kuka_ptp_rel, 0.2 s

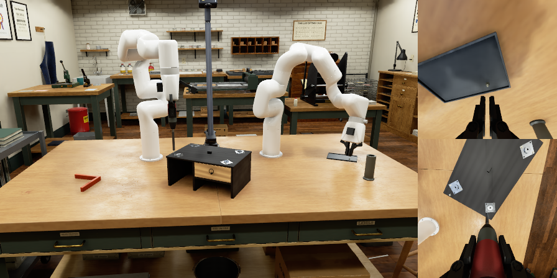R joints 33 -18 -9 118 -2 79 -67, 421 -178 330, 0 2 -100, 100 4 0, 36. L joints -33 17 -44 133 34 52 29, 193 705 53, 21 -23 -95, 74 67 0, 6. Camera 1756 -84 585, -96 4 -27, 5 100 -1

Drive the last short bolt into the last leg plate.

R: PTP_REL {A1 0.01, A2 -0.18, A3 0.05, A4 0.33, A5 -0.01, A6 -0.15, A7 0.06}
R: GRIP(0.0)
L: PTP_REL {A1 -0.15, A2 0.36, A3 0.20, A4 0.00, A5 0.40, A6 -0.18, A7 -0.32}
L: GRIP(8.1)
